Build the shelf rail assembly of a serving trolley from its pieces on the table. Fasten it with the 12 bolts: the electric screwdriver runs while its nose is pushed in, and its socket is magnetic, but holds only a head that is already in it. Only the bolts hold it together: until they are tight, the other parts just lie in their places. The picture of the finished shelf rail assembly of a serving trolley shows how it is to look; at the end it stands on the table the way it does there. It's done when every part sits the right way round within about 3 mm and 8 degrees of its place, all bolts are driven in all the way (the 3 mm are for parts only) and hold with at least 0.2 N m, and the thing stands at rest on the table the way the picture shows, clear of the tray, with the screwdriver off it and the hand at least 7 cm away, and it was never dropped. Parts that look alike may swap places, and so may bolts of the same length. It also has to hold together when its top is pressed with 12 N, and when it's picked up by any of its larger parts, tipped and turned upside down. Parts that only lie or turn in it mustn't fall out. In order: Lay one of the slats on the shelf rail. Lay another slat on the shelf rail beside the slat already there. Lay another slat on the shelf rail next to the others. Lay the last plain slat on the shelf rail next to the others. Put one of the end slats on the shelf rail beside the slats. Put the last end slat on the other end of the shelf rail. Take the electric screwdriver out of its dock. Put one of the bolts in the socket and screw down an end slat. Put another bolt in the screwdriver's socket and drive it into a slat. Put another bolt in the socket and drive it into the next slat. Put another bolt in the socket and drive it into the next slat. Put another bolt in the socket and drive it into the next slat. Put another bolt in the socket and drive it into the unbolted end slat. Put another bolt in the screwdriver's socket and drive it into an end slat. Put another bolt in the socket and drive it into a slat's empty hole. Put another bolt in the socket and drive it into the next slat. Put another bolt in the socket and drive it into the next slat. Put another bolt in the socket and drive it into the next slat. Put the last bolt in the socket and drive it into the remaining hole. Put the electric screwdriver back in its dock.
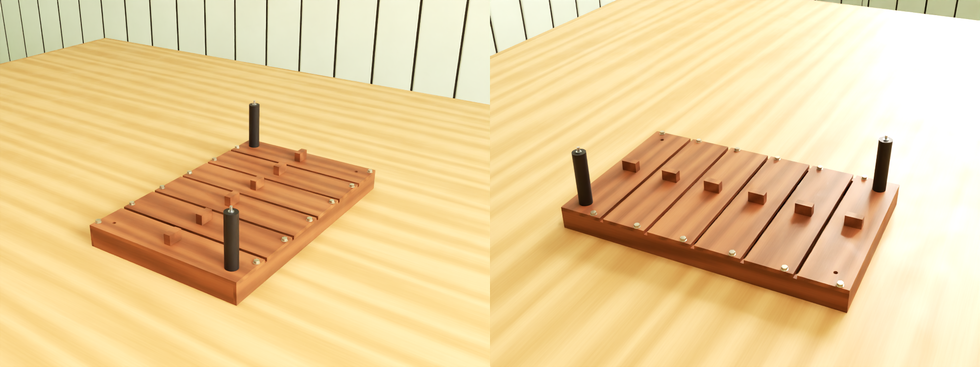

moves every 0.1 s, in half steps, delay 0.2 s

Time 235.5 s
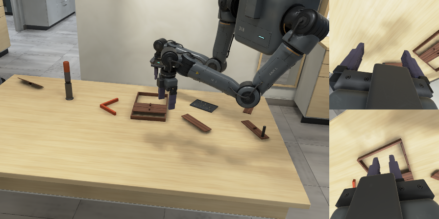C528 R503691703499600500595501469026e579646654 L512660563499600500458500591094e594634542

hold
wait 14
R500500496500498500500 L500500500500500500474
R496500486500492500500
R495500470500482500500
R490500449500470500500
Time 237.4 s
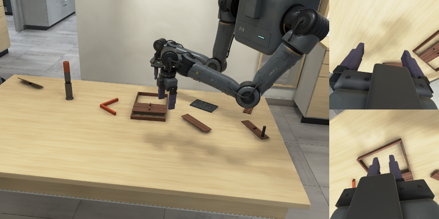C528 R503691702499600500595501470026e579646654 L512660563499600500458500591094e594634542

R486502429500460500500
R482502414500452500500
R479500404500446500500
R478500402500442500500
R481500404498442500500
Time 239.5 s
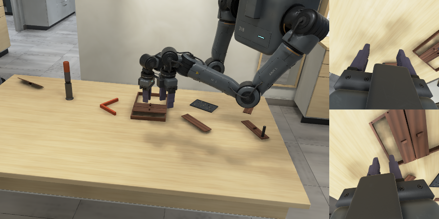C528 R488691627500600499534501594026e575645642 L512660563499600500458500591068e594634542

L500502500
L502510496496506502500
L505528491493514509500
L509552489488526516500
L517570492484538520500
L529582505484552522500
L545590525487564524500
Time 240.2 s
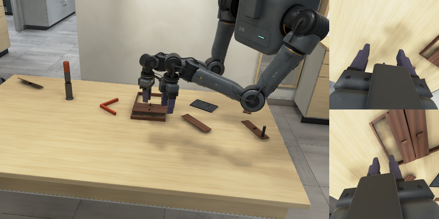C528 R487691627500600499534501594026e575645642 L513669561490599493473504596068e599637539

L566594551491572525500
L593590576501576524500e618520458
L618580599508578519500
L640566611516576514500
L648548614521568512500
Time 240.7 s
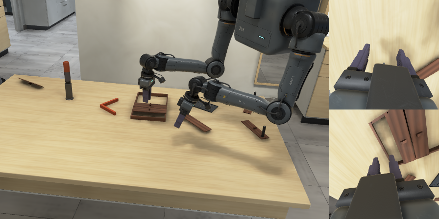C528 R488691627500600499534501594026e575645642 L532694574465594502535511593068e625645529

L643528602525558507500
L620514579523544503500e564490482
L585504553516530500500
L541500525508514499500
L511500509
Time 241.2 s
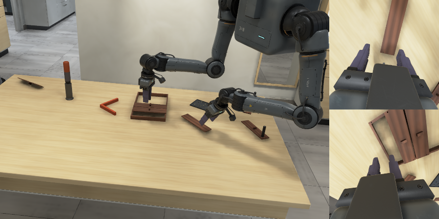C528 R488691627500600499534501594026e575645642 L568703600468587537578501562068e650643521

hold
hold
hold
hold
hold
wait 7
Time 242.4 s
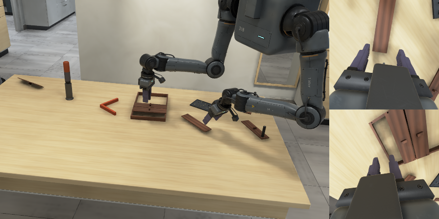C528 R488691627500600499534501594026e575645642 L571703602470586540580500560068e653643520

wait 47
L498502500
L494510503
L489520507
L481532512
L478540515
L478542517
L482540516
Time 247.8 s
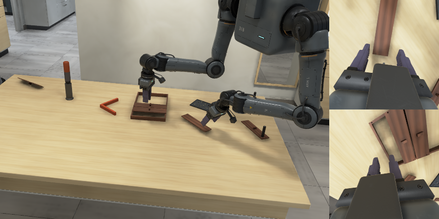C528 R488691627500600499534501594026e575645642 L569708604470586540580500560068e650644522

L487532514
L493522511
L496514504
L498506502
hold
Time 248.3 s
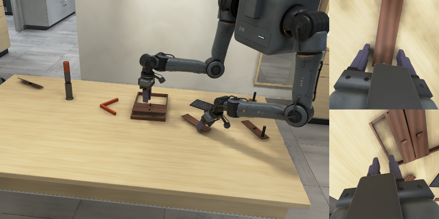C528 R488691627500600499534501594026e575645642 L564717608470586540580500560068e644645527

hold
L500500500500500500460
L500500500500500500460
L498500500500500500460
hold
L500500500500500500460
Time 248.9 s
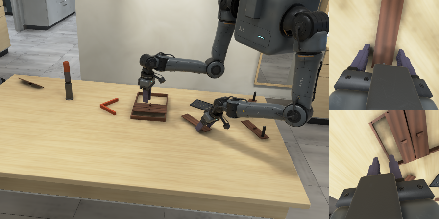C528 R488691627500600499534501594026e575645642 L564718608470586540580500560066e644645527

L500500500500500500490
L500500500500500500490
L500500500500500500490
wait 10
L500498500
L500490500
L500476500
L500458500
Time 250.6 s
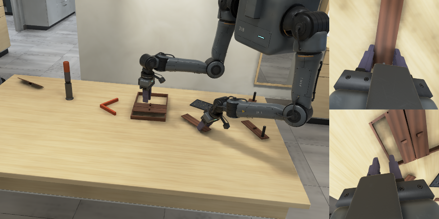C528 R488691627500600499534501594026e575645642 L564718608470586540580500560047e644645528

L500444500
L500430498
L502424498
L502430500
L500442502
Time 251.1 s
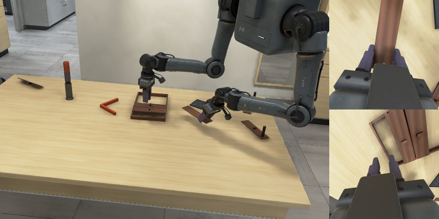C528 R488691627500600499534501594026e575645642 L564703608470586540580500560047e646645527

L498460502
L498476502
L500490500
hold
hold
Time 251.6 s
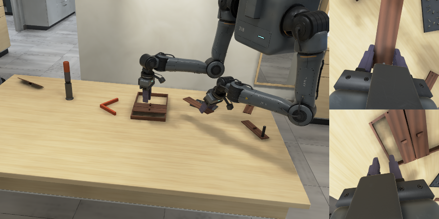C528 R488691627500600499534501594026e575645642 L564691608470586540580500560047e649645530

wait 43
L500500500500498500500
L498502498500496500500
L494506497500494496500e489500495
L491510495501490494500e484502498
R498500500 L489512491501488492500e484502500
